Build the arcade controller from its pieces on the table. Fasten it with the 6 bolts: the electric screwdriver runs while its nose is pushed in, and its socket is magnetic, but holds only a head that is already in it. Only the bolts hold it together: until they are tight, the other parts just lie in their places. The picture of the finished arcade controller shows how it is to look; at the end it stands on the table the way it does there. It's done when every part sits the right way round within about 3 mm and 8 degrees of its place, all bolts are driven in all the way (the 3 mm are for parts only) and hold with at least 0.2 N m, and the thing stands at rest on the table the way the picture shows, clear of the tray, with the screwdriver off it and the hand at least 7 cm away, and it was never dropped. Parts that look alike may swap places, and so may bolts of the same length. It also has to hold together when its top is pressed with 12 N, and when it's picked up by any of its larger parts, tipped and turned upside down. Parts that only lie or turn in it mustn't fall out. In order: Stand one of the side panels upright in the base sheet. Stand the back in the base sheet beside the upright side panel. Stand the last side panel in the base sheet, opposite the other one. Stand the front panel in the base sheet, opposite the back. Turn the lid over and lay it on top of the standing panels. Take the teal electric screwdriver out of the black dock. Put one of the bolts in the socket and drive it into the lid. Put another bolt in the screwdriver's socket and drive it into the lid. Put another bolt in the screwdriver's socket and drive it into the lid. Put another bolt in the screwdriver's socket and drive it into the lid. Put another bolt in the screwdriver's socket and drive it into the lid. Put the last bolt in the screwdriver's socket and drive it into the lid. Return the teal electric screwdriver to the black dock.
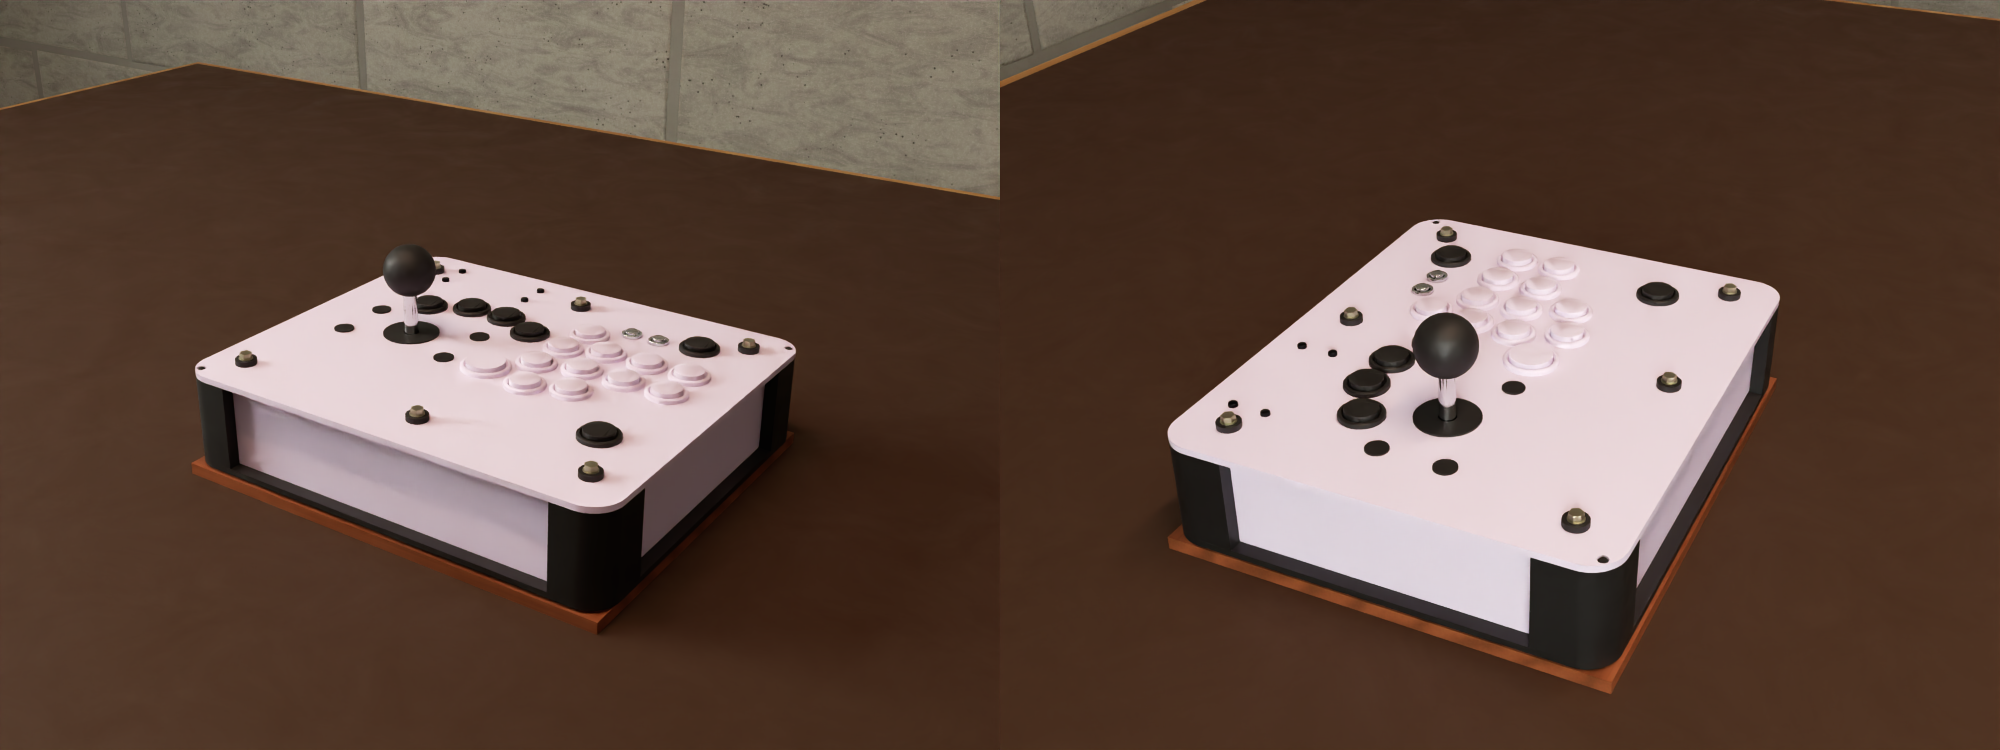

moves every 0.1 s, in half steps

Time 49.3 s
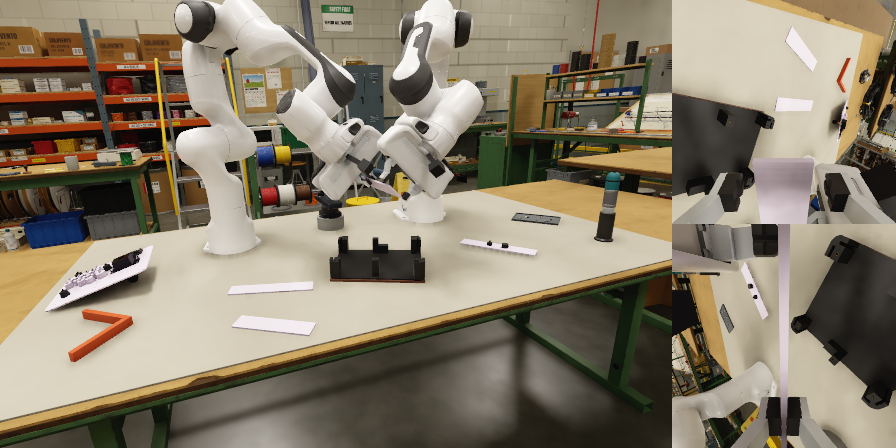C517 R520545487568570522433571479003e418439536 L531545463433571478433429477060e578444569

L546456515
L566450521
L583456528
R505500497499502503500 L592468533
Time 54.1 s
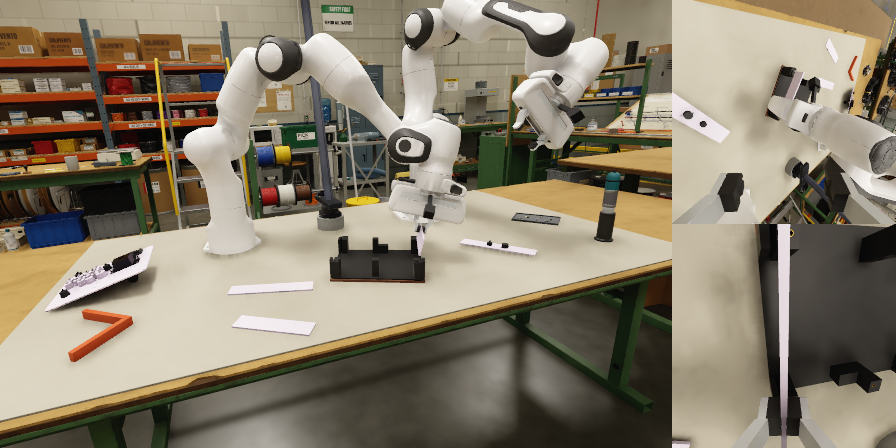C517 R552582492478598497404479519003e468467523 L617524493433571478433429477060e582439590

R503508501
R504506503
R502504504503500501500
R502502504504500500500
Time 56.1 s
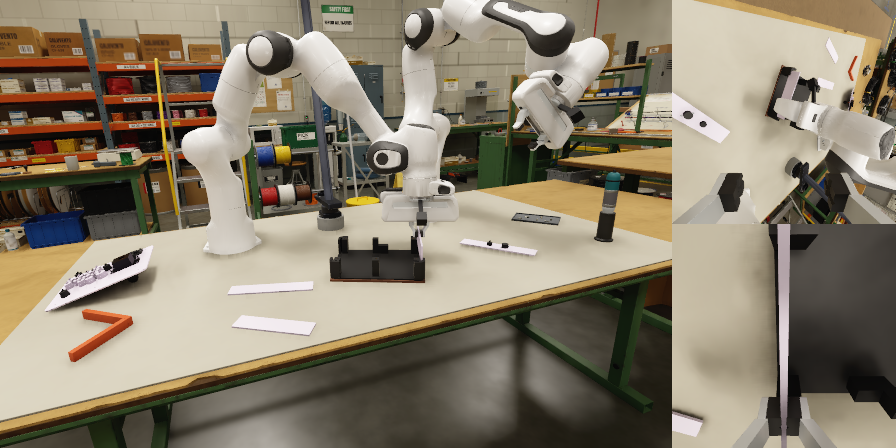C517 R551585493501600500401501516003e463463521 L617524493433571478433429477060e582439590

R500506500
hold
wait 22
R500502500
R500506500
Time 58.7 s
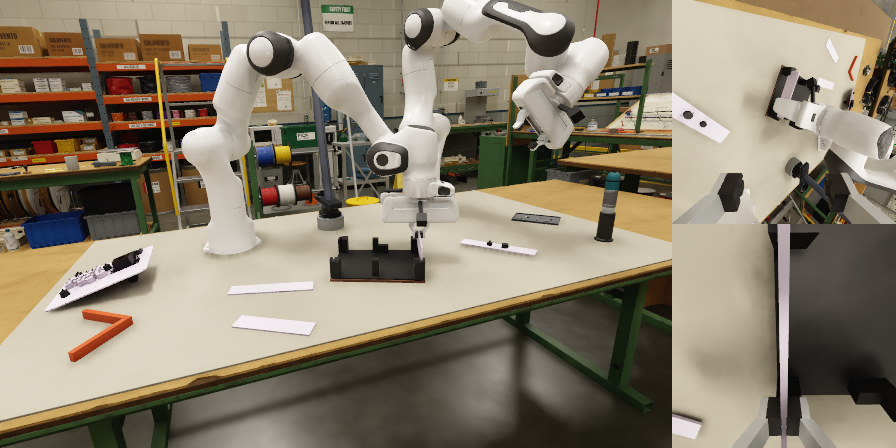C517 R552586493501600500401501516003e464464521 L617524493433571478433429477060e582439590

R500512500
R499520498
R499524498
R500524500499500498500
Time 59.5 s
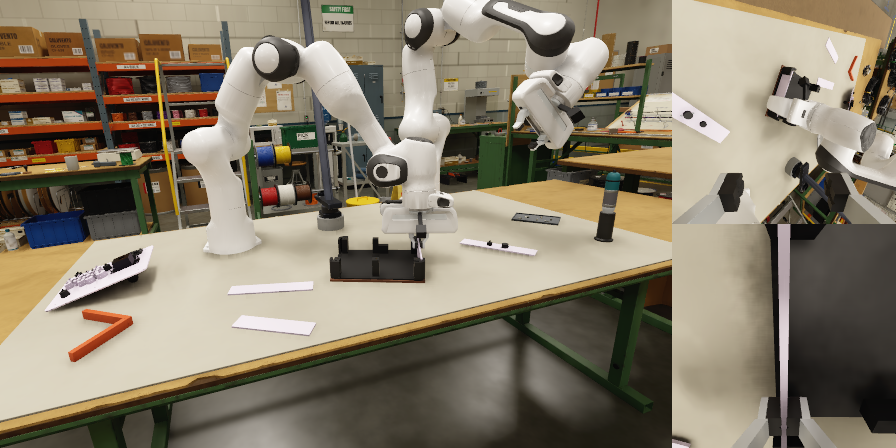C517 R551593493501600500401501516003e467467520 L617524493433571478433429477060e582439590

R500506500500500500519
hold
hold
hold
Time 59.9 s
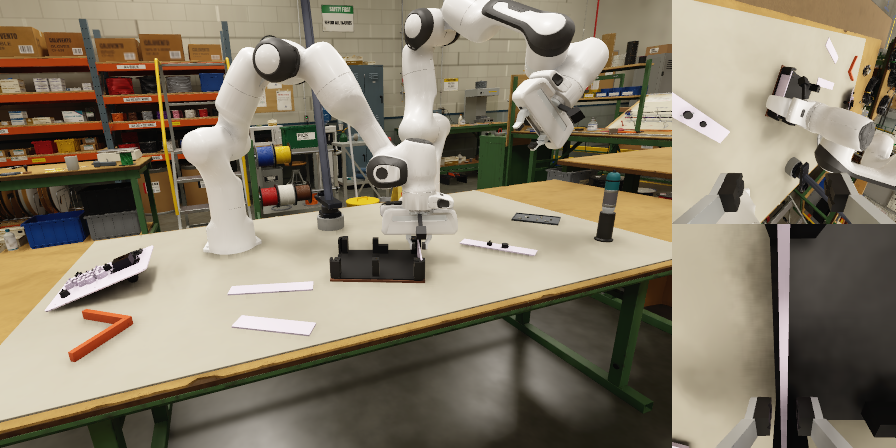C517 R551594493501600500401501516022e467468520 L617524493433571478433429477060e582439590

hold
hold
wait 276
R500496500 L500502500499502498500
R500486500 L500506500496506497500
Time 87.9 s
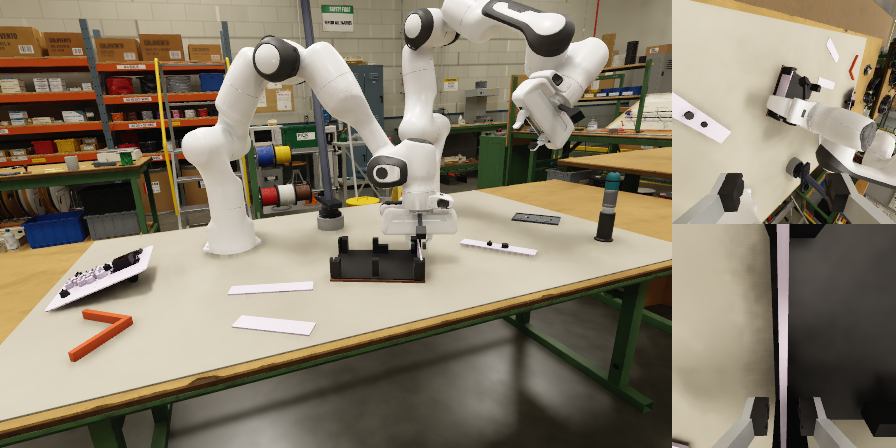C517 R551594493501600500401501516022e467468520 L617524493433571479432430478060e582439590

R497466499 L501512502492514493500
R499442498500498500500 L505522502487524487500
R500424496501488497503 L508530503480532481500
R492424488499468494500 L509536505475538477500
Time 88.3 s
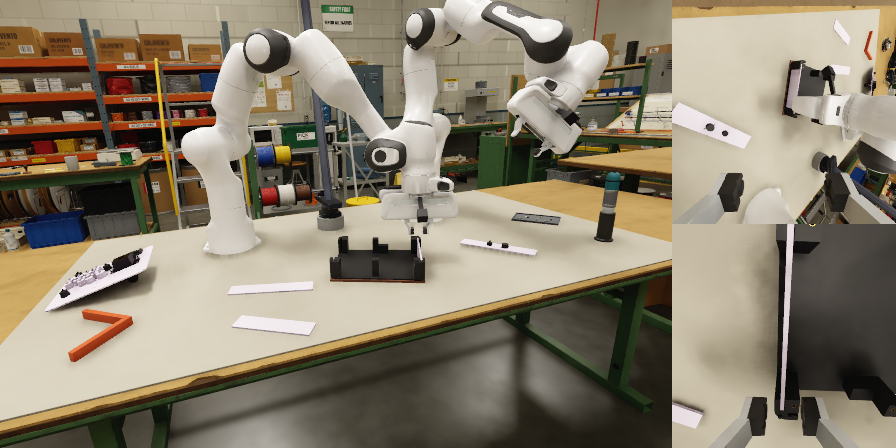C517 R551581492503600500400503509025e462462521 L619529494437576482423436501060e583439588

R485436478499452489500 L509538505474542475500
R484452472498444487500 L510538502476542474500
R484466472498444487500 L510540502476542474504
R484472472498444487500 L510540502476544474500
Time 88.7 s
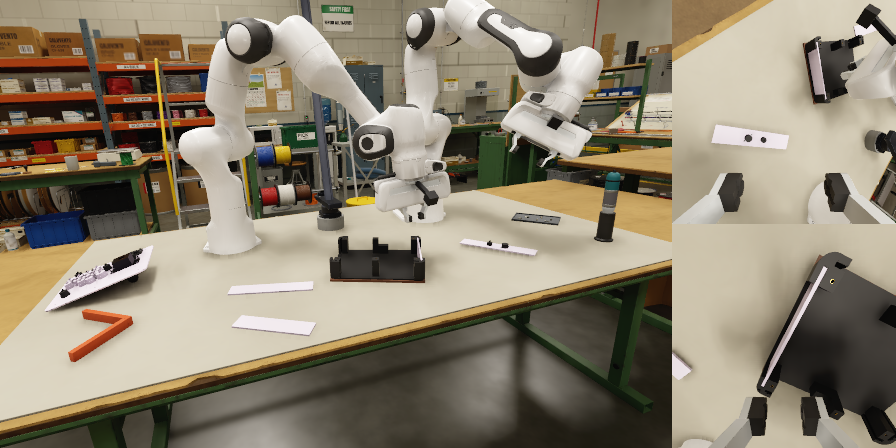C517 R547571486512599501406512468025e453455519 L621538494447584486419455538064e584440587

R483474470498444487503 L510540502479546475500
R485476470496444488500 L508540503480546477497
R486478471494446487504 L508538503480546478500
R486476471493446486500 L509540505482546478500
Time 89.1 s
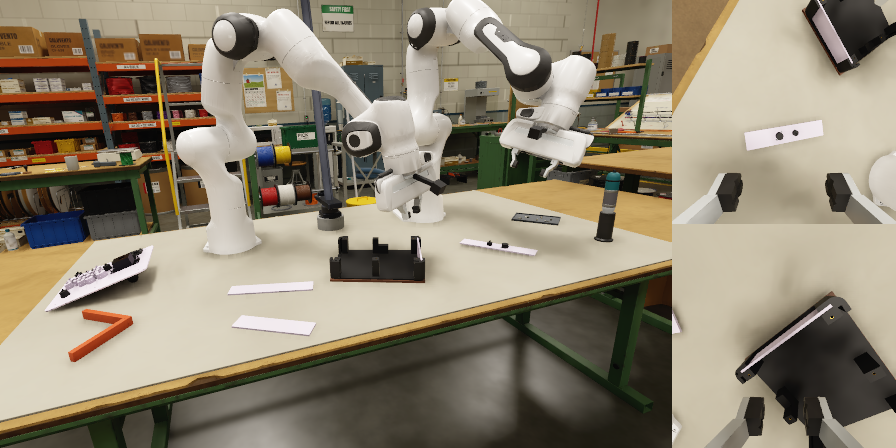C517 R544566480521598504429518432029e446452516 L623546495458590490433476571061e585440585

R484476472493444486500 L509540505484548477500
R486476471491444487500 L508540503487550478500
R487476473490446485500 L508540503488550479500
R487478473490448485500 L510538502488550479500
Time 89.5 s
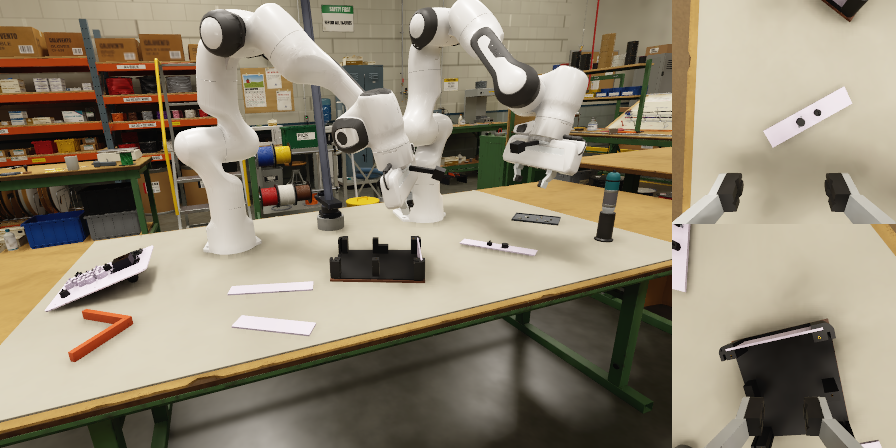C517 R541561474529595508466518408029e440450514 L625555495469595494463494593061e587441583

R485478474488448484500 L510538502489550478500
R485476474485446483500 L508540503492550479500
R485476474485446483500 L510540502493552481500
R485478474485448483500 L511542504494552483500
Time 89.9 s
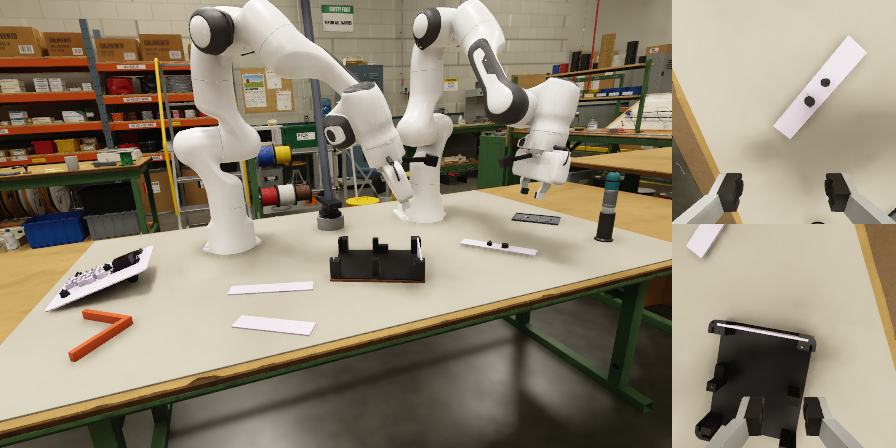C517 R538556469537592511507509401029e435448512 L627563495481598497501503600061e589442579

R484478472483448484500 L511540504496552482500
R484476472480448483500 L511540504497552481500
R484476472480450481500 L510538502497552481500
R484476472480450481500 L509538505498550483500
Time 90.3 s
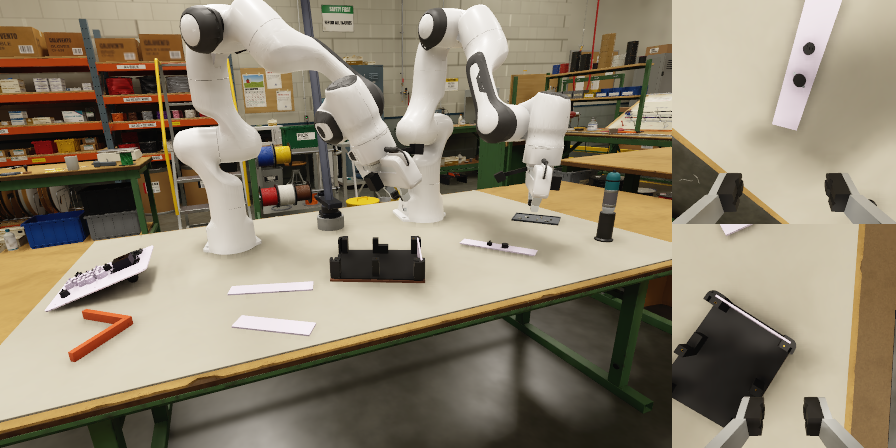C517 R534551463545589513544491411029e430447512 L629571496494600500541502591061e592443575

R484478472480450481500 L506540504499544485500
R484478472477450480500 L503544501498532487500
R485478474477452480500 L502544499498520492500e531516476
R484476472475454481500 L502534499
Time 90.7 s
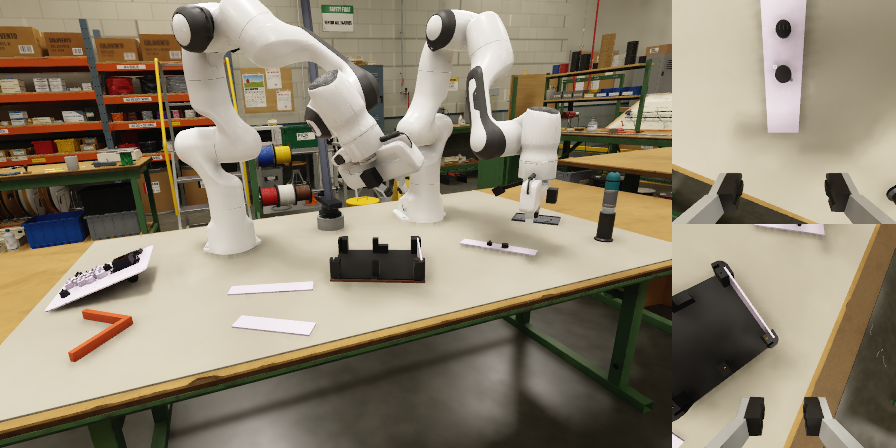C517 R531546457552584516570469436029e426446511 L630580496501600500560499580061e597446570

R484476472474454479500 L500520500
R485476474474452479500e489496505 L500508500
R485476474471454478500
R487476473471456478500
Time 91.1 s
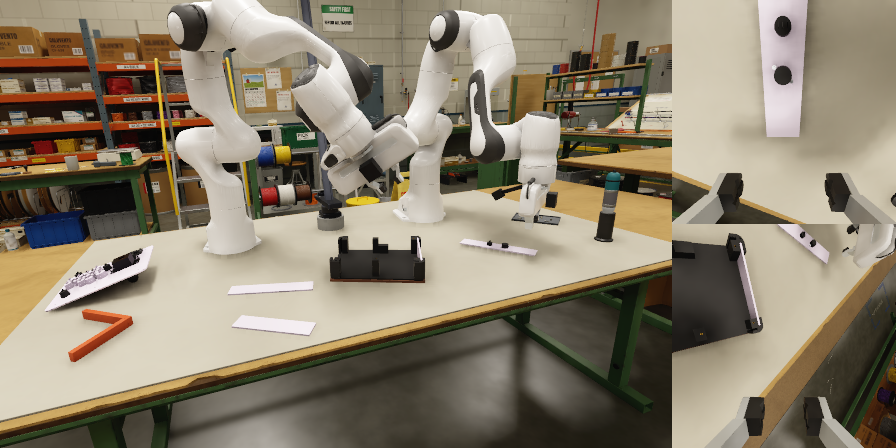C517 R528541451559579517580447472029e424445512 L630582496501600500559499580061e599447568

R483478470471456478500
R484476472471458478500
R486476476474462479500
R488480479479468484500
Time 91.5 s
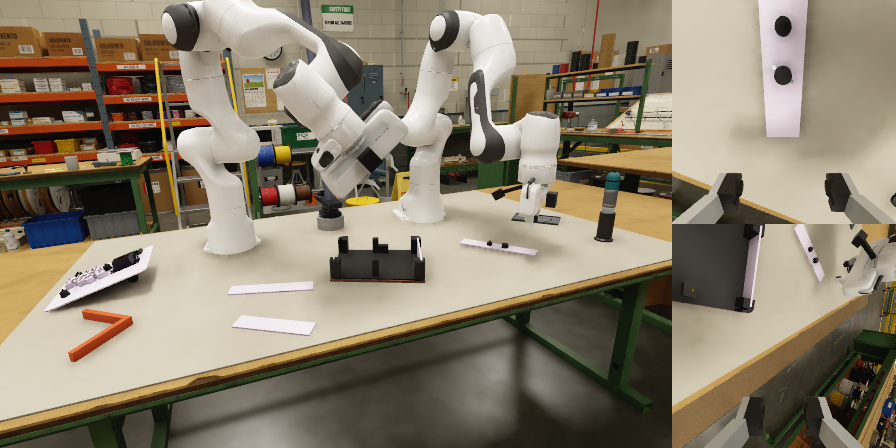C517 R524536446565573520573433509029e421445512 L630582496501600500559499581061e599447568

R490488485483474488500
R495492489489484492500
R497494495496492496500
hold
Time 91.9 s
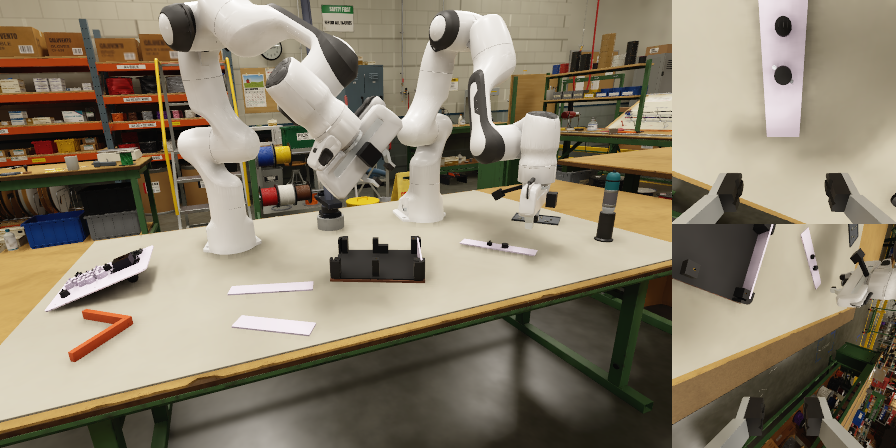C517 R523534444566571522568430522029e420445511 L630582496501600500559499581061e599447568

hold
R500502500500500500500
hold
R500500500
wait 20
L500510500
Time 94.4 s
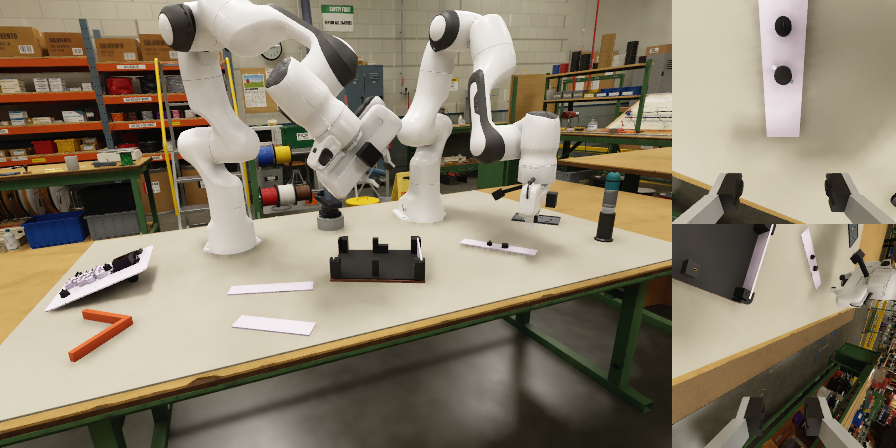C517 R523534444566571522568430522029e419445510 L630582496501600500559499581061e599447568

L499522498500500500503
L499544498
L501562497500500500497
L502570499
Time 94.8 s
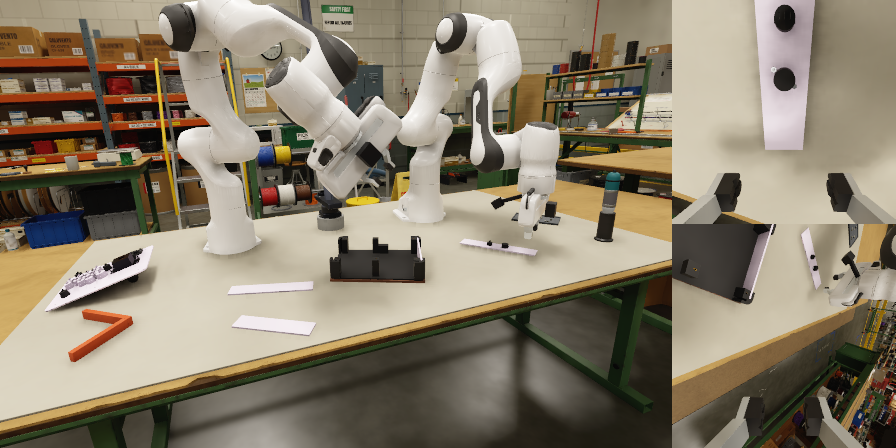C517 R523534444566572522568430522029e420445511 L630591496501600500559499581064e604451562

L502562499
L502544499
L500528500
L499514498
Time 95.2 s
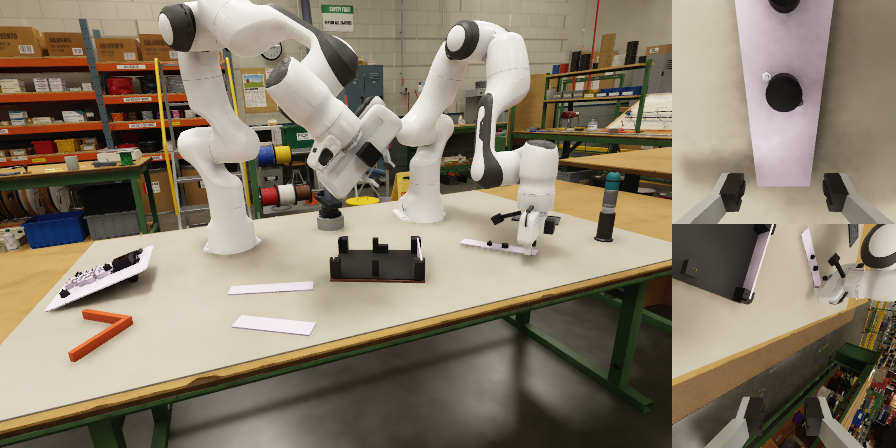C517 R523534444566572522568430522029e420445511 L630601495501600500559499581058e609457556

L500508500
L502504499
hold
L500502500
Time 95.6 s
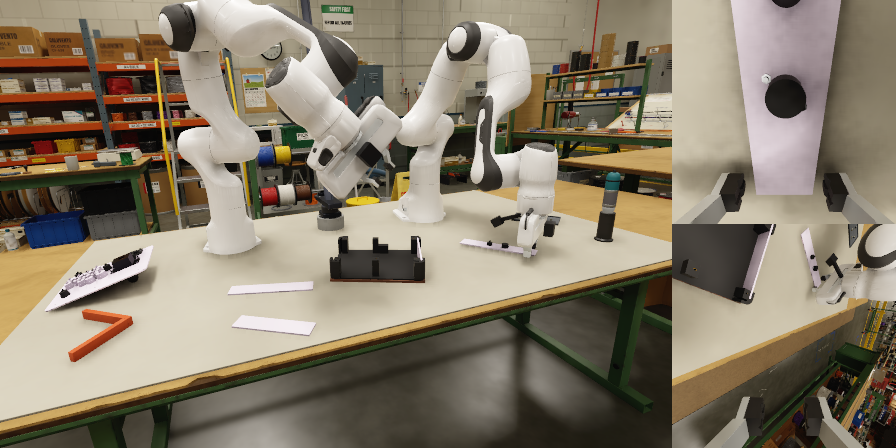C517 R523534444566571522568430522029e420445510 L630602495501600500559499581058e609458555

L500502500
L500504500
L500504500
L500504500
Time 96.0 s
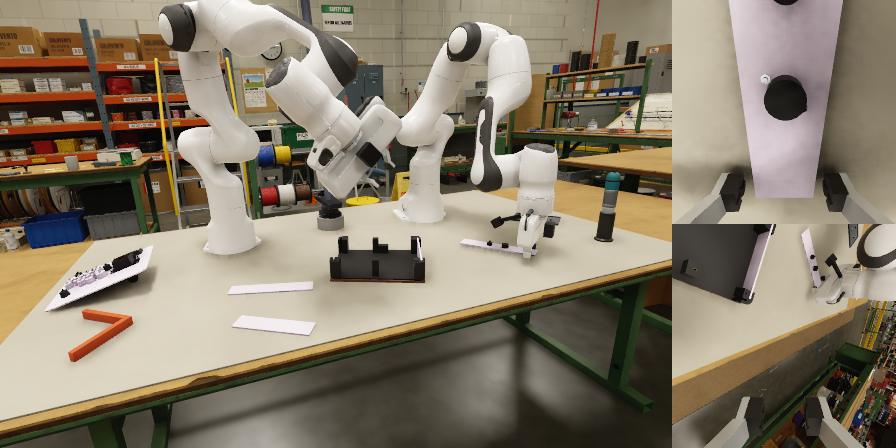C517 R523534444566571522568430522029e419445510 L630603495501600500559499581058e609459554

hold
L500502500
L500500500500500500460
L500500500500500500460
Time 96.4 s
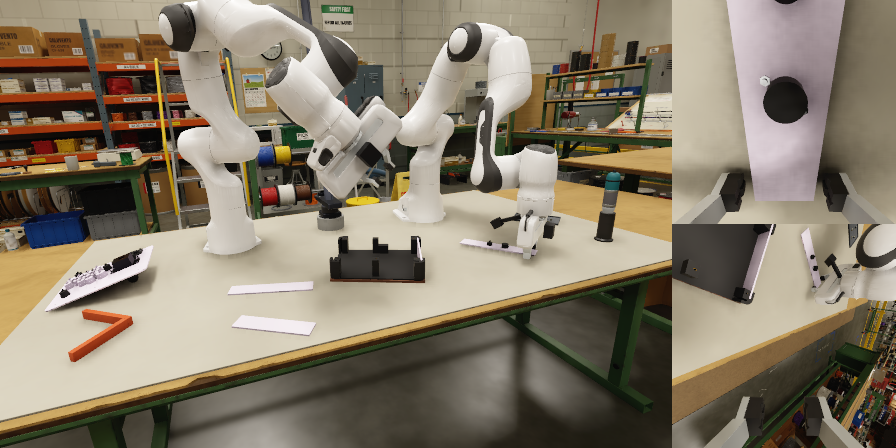C517 R523534444566571522568430522029e419445510 L630603495501600500559499580056e610459554

L500500500500500500460
L500500500500500500460
L500500500500500500490
L500500500500500500490
L500500500500500500490
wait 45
L500492500
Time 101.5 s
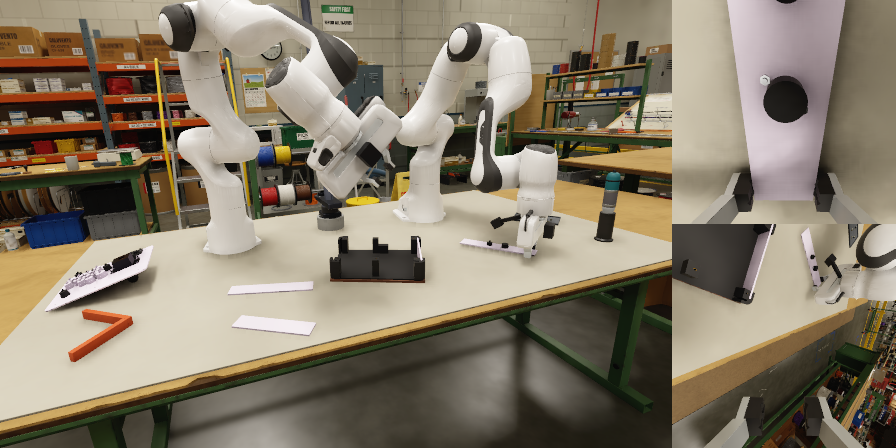C517 R523534444566571522568430522029e419445510 L630603495501600500559499580043e610459554

L498482501
L500458500
L500436500
L487420497500490504500
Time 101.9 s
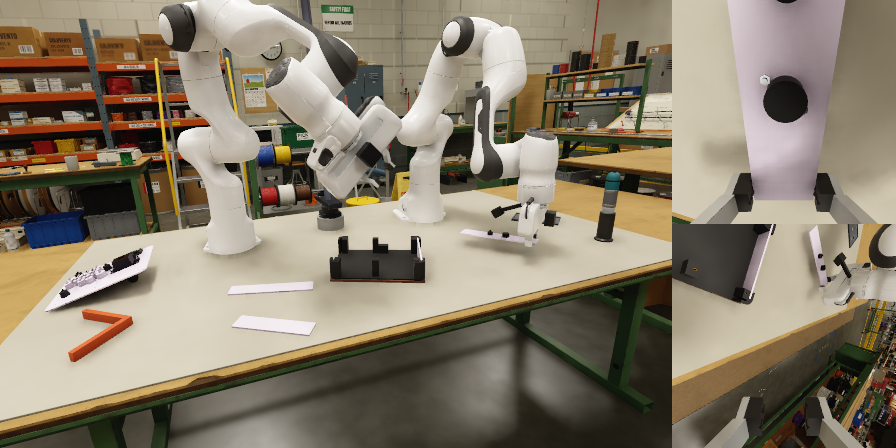C517 R523534444566571522568430522029e419445510 L630593495501600500559500581043e606454560

L465418497503474510500
L445430496503460514500
L432450493502452517500
L424470491503448519500
